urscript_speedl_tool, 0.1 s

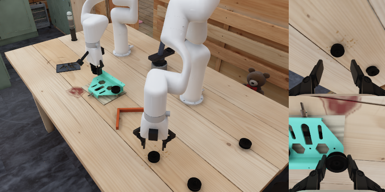R -271 719 1162, -1 100 0, -70 -1 71, 49. L 36 718 614, 0 100 1, 99 0 -12, 66. Camera 810, 0 62 79, 100 0 0

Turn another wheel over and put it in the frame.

speedl(in_tool([0.004, -0.004, 0.015, 0.00, 0.00, 0.00]), a=5) # right
rq_move(169) # right
speedl(in_tool([0.000, -0.001, 0.000, 0.00, 0.00, 0.00]), a=5) # left
rq_move(64) # left
